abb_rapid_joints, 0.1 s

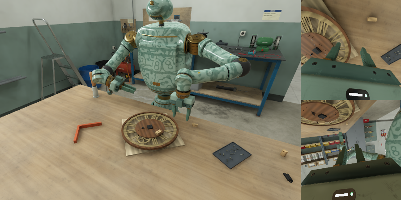R joints 50 24 -43 92 135 -92 -42, 445 5 191, -32 88 -34, -93 -36 -6, 25. L joints 74 63 -77 115 108 -104 83, 437 298 105, 1 0 -100, 2 100 1, 62. Torso joints 287. Base. Camera 1098 507 578, -75 -45 -49, -50 86 -1
T_ROB_R: MoveAbsJ [50.2,23.8,-42.5,92.0,135.3,-91.6,-42.1], vmax, fine, tool0;
T_ROB_R: g_MoveTo 24.9;
T_ROB_L: MoveAbsJ [74.2,62.5,-77.1,115.2,107.7,-103.9,83.3], vmax, fine, tool0;
T_ROB_L: g_MoveTo 62.1;
Set_torso [286.6];
Set_base [0.0,0.0,0.0];

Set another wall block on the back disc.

T_ROB_R: MoveAbsJ [50.2,23.8,-42.5,92.1,135.2,-91.6,-42.1], vmax, fine, tool0;
T_ROB_L: MoveAbsJ [71.3,71.8,-76.9,121.9,106.1,-100.0,85.3], vmax, fine, tool0;
Set_base [0.0,0.1,0.0];
